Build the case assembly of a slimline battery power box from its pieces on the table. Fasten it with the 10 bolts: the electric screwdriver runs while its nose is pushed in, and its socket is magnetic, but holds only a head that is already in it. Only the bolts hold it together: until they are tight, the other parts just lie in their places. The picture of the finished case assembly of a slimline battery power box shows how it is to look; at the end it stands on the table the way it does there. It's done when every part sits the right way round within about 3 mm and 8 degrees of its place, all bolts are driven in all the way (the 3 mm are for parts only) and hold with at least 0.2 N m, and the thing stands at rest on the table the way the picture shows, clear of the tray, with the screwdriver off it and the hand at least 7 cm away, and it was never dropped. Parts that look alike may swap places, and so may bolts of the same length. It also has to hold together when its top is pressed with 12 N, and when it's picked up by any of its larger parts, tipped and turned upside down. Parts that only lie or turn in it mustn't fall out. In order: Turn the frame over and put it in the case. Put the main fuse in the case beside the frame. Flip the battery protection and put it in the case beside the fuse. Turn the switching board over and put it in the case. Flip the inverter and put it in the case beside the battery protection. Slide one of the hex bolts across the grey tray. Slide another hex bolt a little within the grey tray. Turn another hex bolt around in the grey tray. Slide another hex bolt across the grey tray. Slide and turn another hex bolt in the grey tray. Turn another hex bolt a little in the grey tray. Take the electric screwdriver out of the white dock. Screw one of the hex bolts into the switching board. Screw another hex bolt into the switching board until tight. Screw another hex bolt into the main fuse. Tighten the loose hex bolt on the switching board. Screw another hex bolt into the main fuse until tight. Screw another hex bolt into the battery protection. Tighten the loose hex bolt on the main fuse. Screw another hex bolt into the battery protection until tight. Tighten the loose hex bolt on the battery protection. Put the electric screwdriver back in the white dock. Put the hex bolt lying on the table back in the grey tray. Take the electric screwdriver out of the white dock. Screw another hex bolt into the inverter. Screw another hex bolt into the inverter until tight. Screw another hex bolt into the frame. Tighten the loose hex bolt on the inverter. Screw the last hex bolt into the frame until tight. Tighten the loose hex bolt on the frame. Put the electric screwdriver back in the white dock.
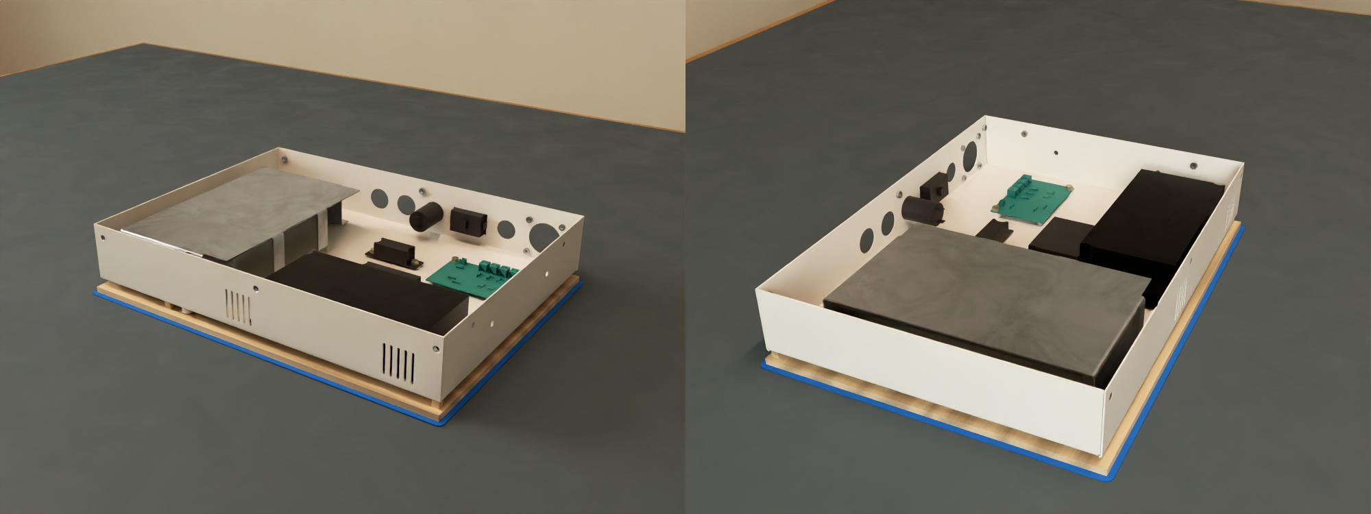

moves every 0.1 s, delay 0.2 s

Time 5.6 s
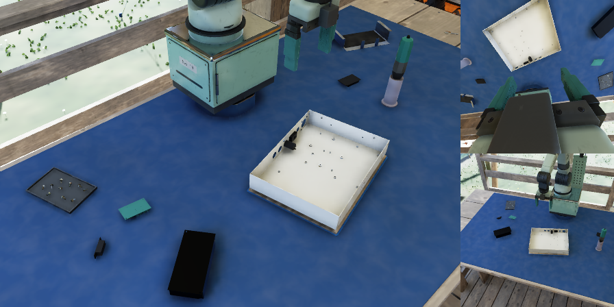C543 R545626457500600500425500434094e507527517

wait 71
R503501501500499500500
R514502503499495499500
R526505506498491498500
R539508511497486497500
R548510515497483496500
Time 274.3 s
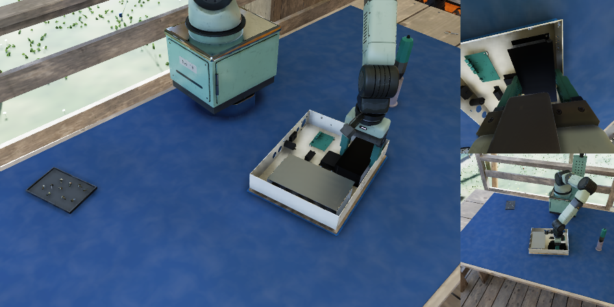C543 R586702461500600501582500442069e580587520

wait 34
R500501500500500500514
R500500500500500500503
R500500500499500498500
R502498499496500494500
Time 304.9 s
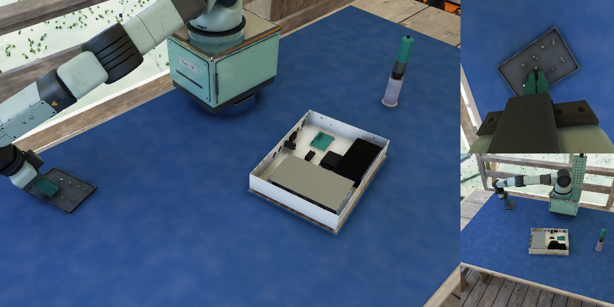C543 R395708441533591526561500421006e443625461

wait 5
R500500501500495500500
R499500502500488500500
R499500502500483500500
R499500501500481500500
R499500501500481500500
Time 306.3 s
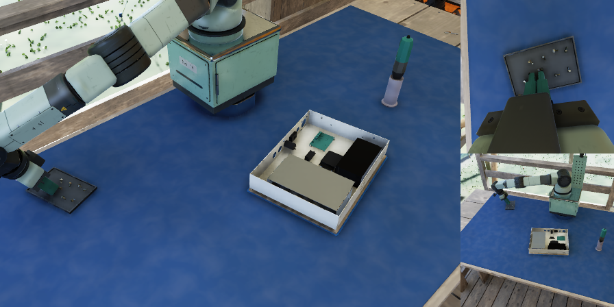C543 R394708442521591536587500450006e448625457

hold
hold
hold
hold
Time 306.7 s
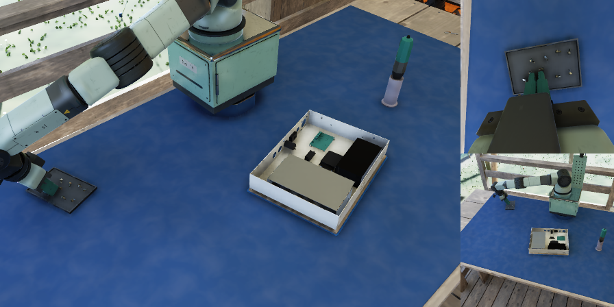C543 R394709442520590537588500452006e448625457

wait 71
R500500500499500500506
hold
R500500500500500500500
hold
R500497500500501500500
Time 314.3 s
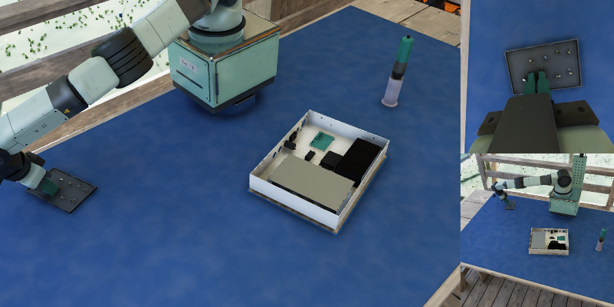C543 R394709442520591537588500452012e449625457

R501492500500503500500
R501489499500507500500
R501491499500513500500
R501494500500516500500
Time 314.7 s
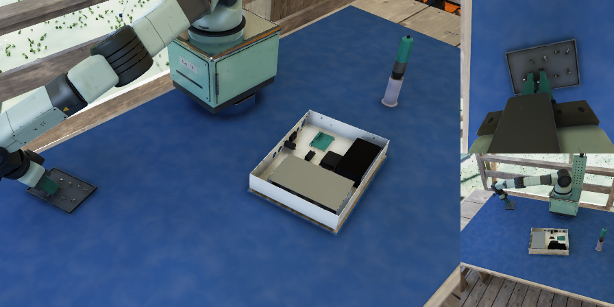C543 R394706442522591536585500448012e449623457

R502496500500518500500
R502496499500518500500
R503496499500519500500
R503497499500519500500
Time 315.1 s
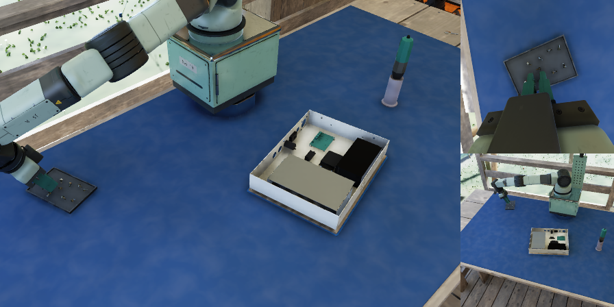C543 R395704442530591529569500428012e446622459

R502497500500519500500
R502497500500518500500
R503498500500518500500
R504499500500519500500
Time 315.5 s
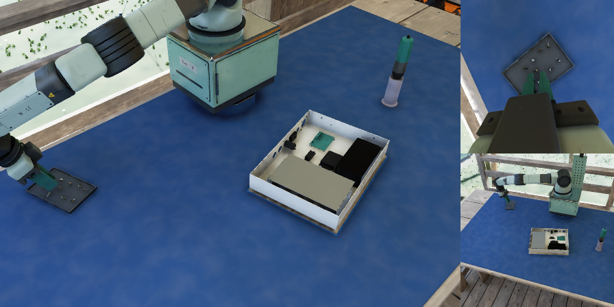C543 R396702442537591520547500412012e444619459

R503499501500519500500
R503499500500518500500
R503500501500518500500
R504500501500518500500
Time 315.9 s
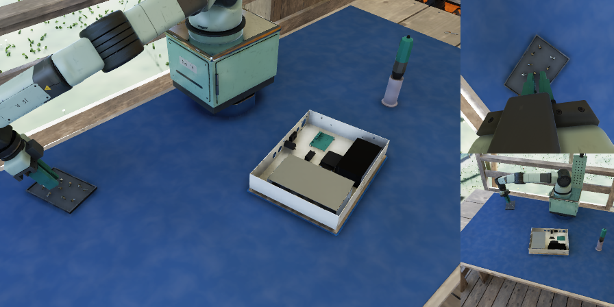C543 R397702442541591509521500402012e445616459

R503500500500518500500
R503500500500518500500
R503500501500519500500
R503500501500518500500
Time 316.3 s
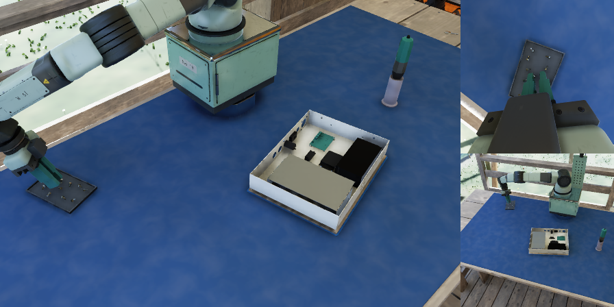C543 R399702442542591497494500400012e446613458

R503500501500518500500
R503501501500519500500
R502500501500518500500
R502500501500517500500
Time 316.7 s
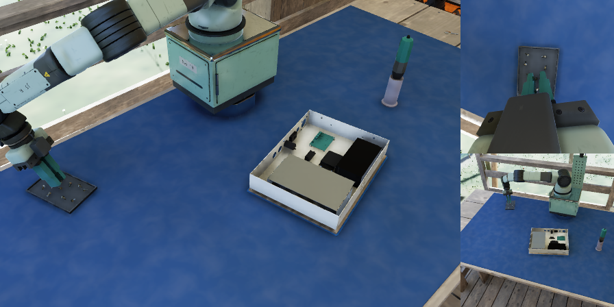C543 R400702443540591486467500406012e448609458

R502501500500515500500
R501502500500512500500
R501503500500509500500
R501504500500506500500
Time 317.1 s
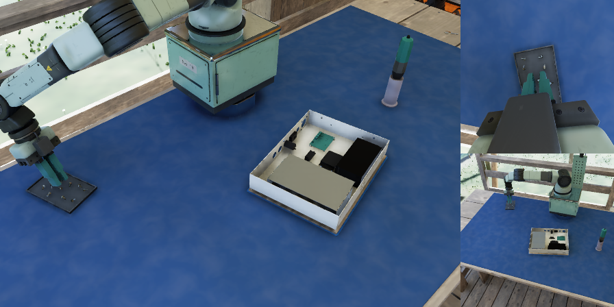C543 R401703443536591478447500415012e449606457

hold
hold
hold
hold
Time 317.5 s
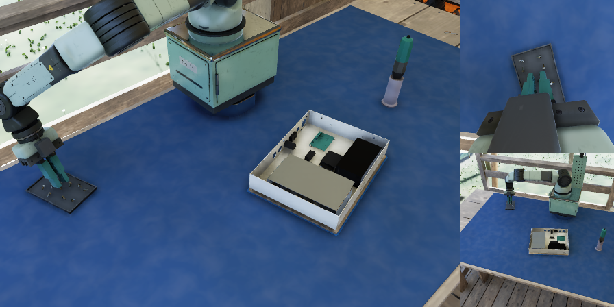C543 R401704443535591476442500418012e449606457

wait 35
R500501500
R500505501500497500500
R500510501500494500500
R500510501500495500500
R500508500
R500506501
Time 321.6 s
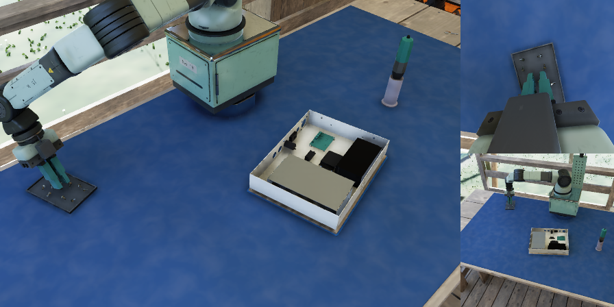C543 R401707443536591478447500415012e448609457

R500504500
hold
hold
R500500500500500500497
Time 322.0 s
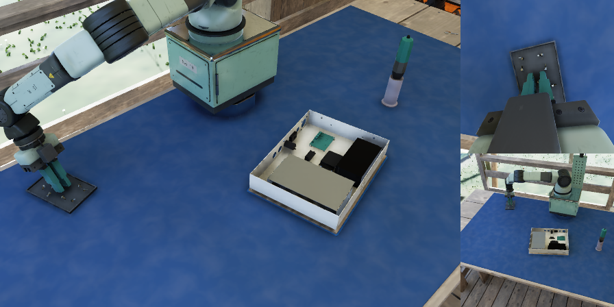C543 R401709443536591478447500415012e448610457

hold
hold
R500500500500500500497
hold
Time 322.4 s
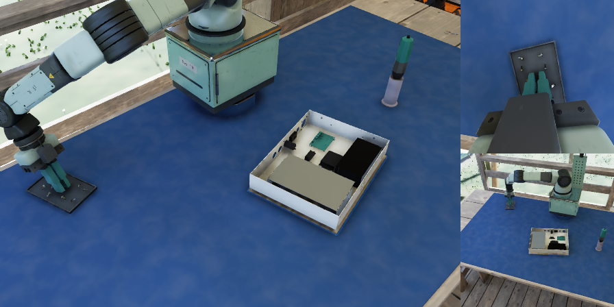C543 R401709443536591478447500415009e448610457

hold
hold
R500499500
R500498500
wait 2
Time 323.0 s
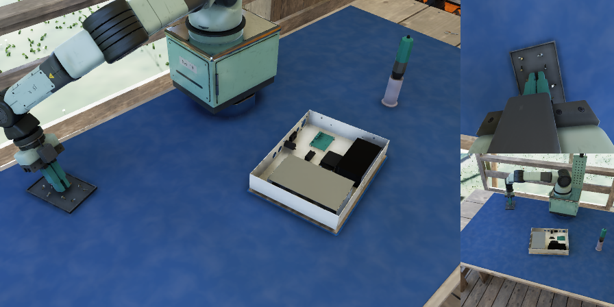C543 R401708443536591478447500415006e448610457

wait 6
R500498500
R500494500
R495492503500499500500
R485495510500498500500
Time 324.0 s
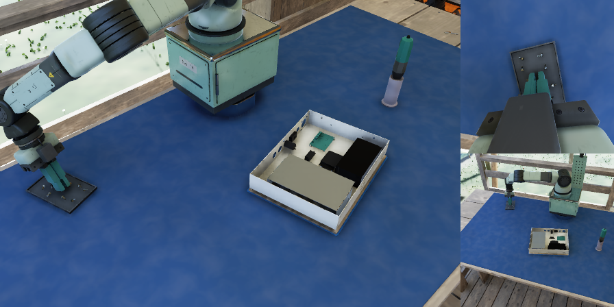C543 R401707443536591478447500415006e448609457

R476498517500498500500
R473500519500498500500
R477502515500498500500
R488506507
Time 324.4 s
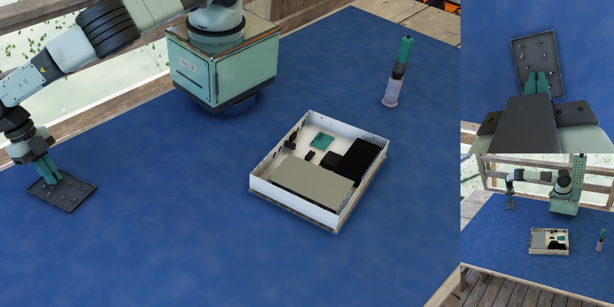C543 R392706449536591479450500414006e441611462

R496508502
R500507500
R500504500
hold
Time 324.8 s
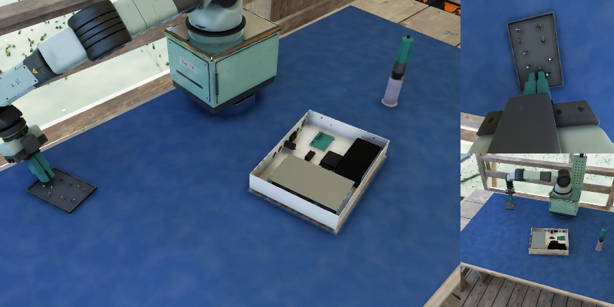C543 R389708451537591479451500413006e438614464

hold
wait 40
R500500500500500500506
hold
hold
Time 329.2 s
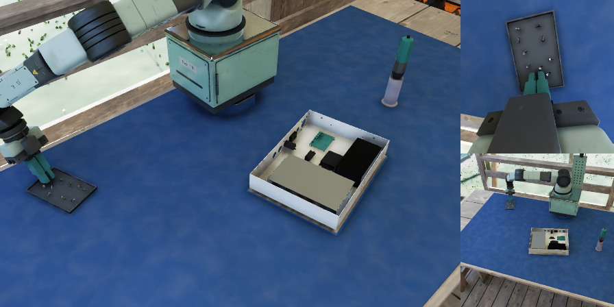C543 R389709451537591479450500413008e438614464

hold
R500499500
R500493500500502501500e505497496
R500488500501505502500
R500487499503509504500
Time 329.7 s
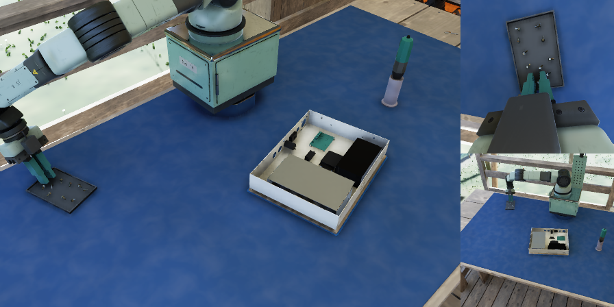C543 R389708451536591479450500414012e439613463

R500490499504512506500
R502493500505515506500
R503495500505516506500
R505497499506516506500
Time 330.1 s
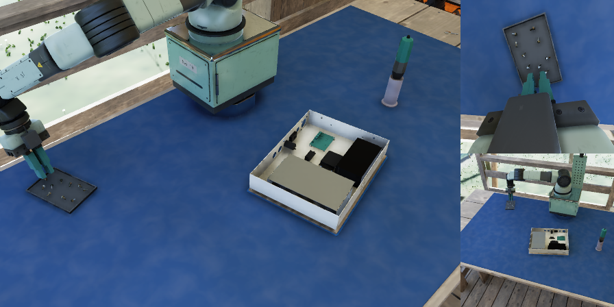C543 R390703451526594478436500423012e446608459

R506498499506515506500
R507499498506516505500
R507500499507516505500
R507501499507516505500
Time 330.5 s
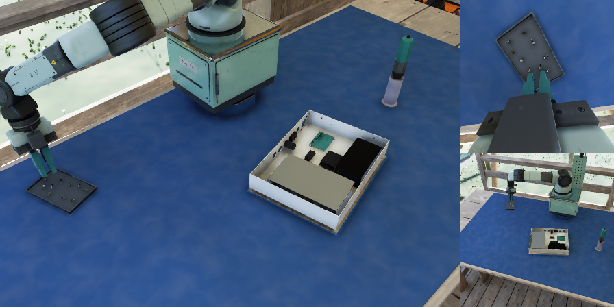C543 R392702450513597482420500441012e455605454

R507501500507515504500
R507501500508515503500
R507501500508515503500
R507502500507513502500
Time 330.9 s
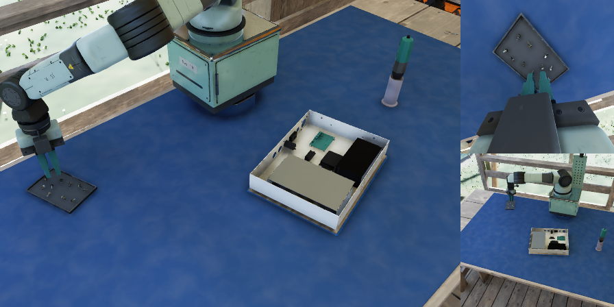C543 R395703450504599491408500461012e464605450

R505503501505511502500
R503505500504508501500
R502507501503505501500
R501505500
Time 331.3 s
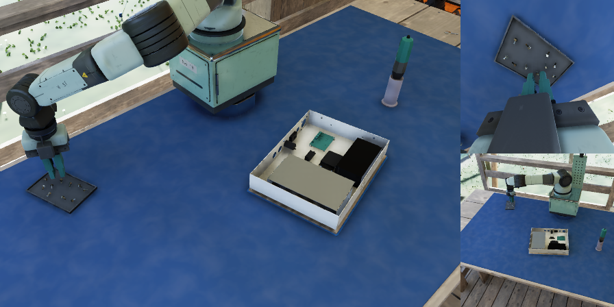C543 R397704450500600498403500477012e470608448

R500502500500501500500
hold
hold
hold
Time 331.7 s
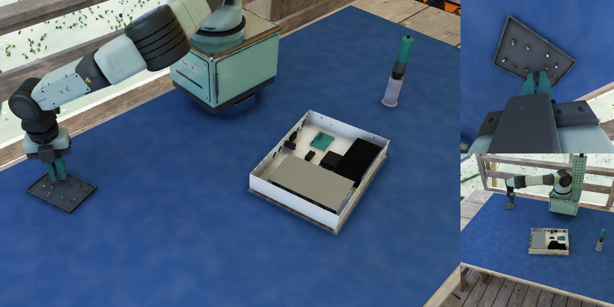C543 R397705451500600500402500479012e470609448

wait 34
R500505500
R500510499
R500510500
R500508500
R500506500
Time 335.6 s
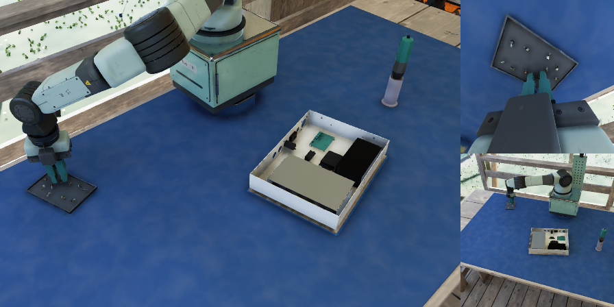C543 R397708450500600500402500479012e469611448

R500504499
hold
R500501500
R500501500500500500497
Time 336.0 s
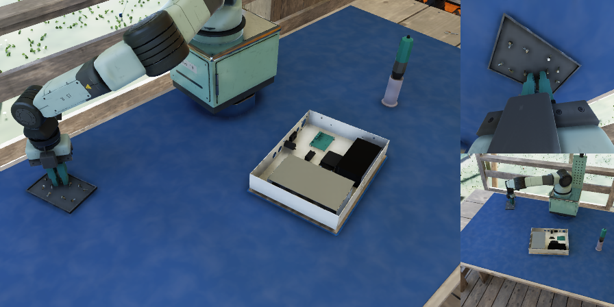C543 R397710450500600500402500479012e469612448

hold
hold
R500500500500500500497
hold
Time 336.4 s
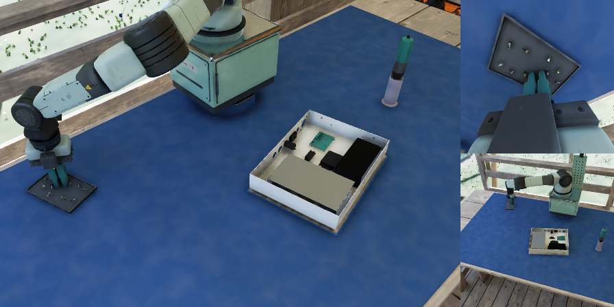C543 R397710450500600500402500479009e469612448

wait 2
R500498500
R500497500
R500497500
hold
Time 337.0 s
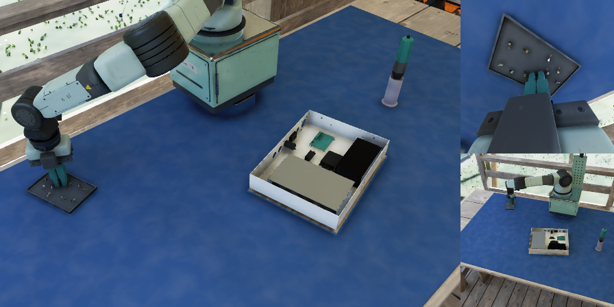C543 R397710450500600500402500479006e469612448

hold
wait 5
R500499500
R499495500
R499493501500507500500e502500499
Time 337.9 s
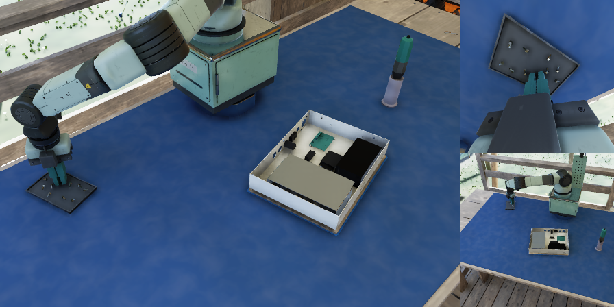C543 R397709450500600500402500479006e469612448

R500496501500525500500
R500499500501541500500
R500500499500548500500
R501500495500540500500
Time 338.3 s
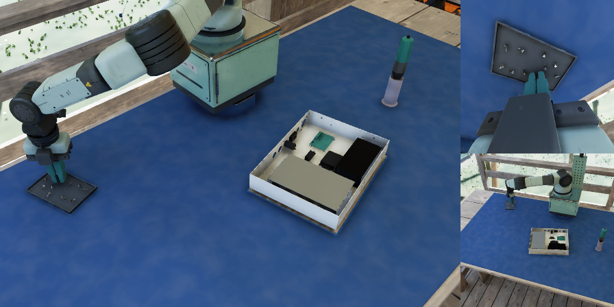C543 R397707450500600500401500512006e470612448

R504500484500523500500
R505501479500507500500
R503505486
R501507496
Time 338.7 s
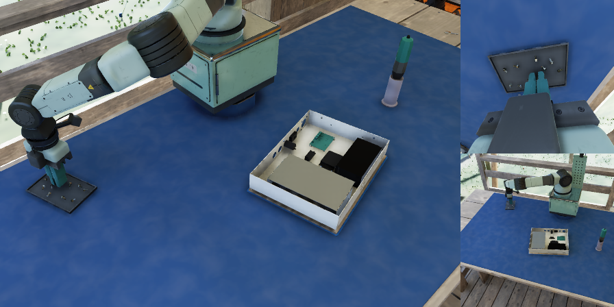C543 R398708445500600500412500548006e472613447

R500507500
R500505500
hold
hold
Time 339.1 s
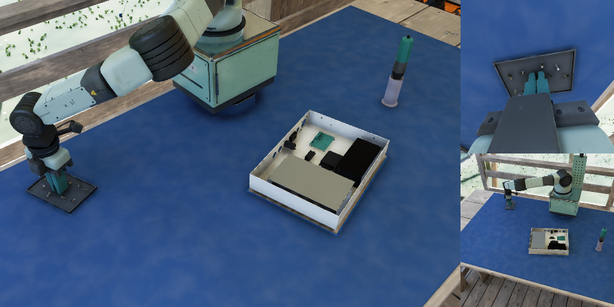C543 R398710444500600500412500548006e471615447

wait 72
R500500500500500500506
hold
hold
hold
hold
hold
R500495500
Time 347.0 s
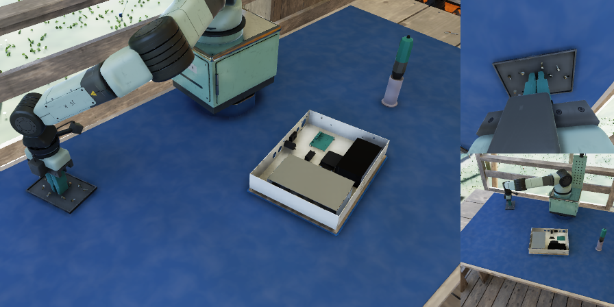C543 R398710444500600500412500548012e471615447

R502484498
R509480492
R521487484e522493495
R525496480
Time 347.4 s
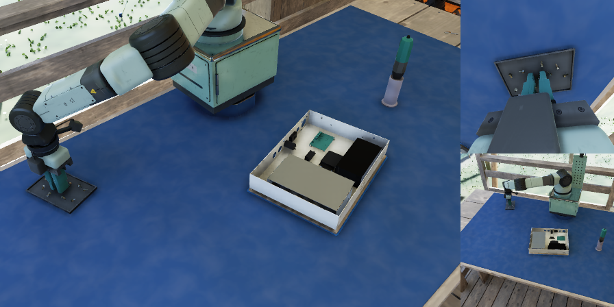C543 R399706443500600500412500548012e474611447

R522503482
R514505489
hold
R501501499
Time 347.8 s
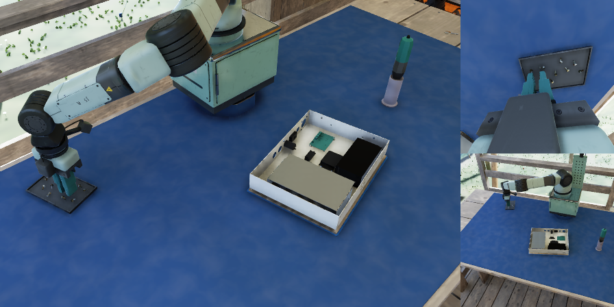C543 R408705436500600500412500548012e482611445

hold
hold
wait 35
R500504499500495500500
R499509499500488500500
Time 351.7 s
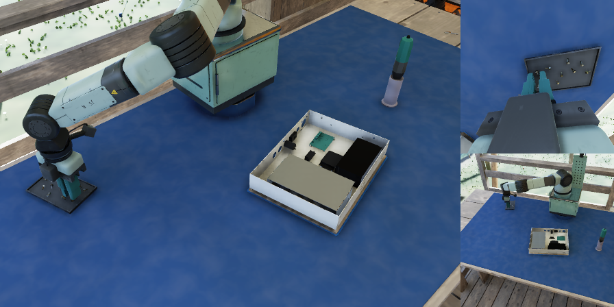C543 R409705435500600500412500548012e482611445

R499510500500489500500
R500508500
R501506500
R500504500
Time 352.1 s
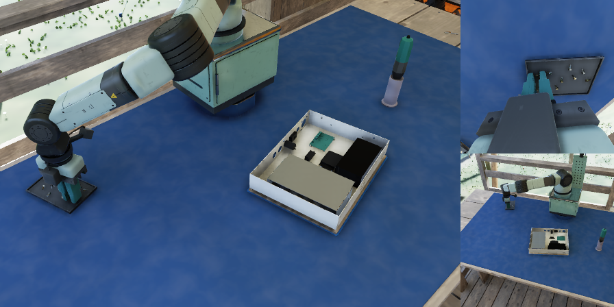C543 R409709435500600500407500536012e481613445

hold
R500501500
R500501500500500500497
hold
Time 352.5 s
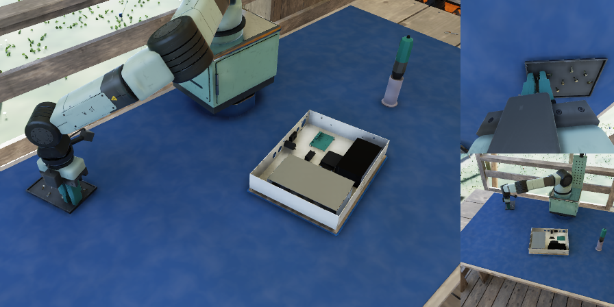C543 R409710435500600500407500536012e481614445

R500500500500500500497
hold
R500499500500500500497
hold
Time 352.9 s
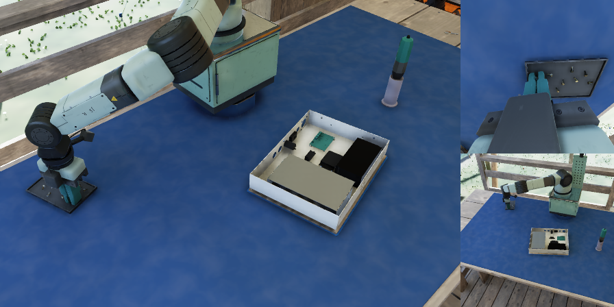C543 R409710435500600500407500536006e481614445

R499498500
R500498500500500500506
hold
hold
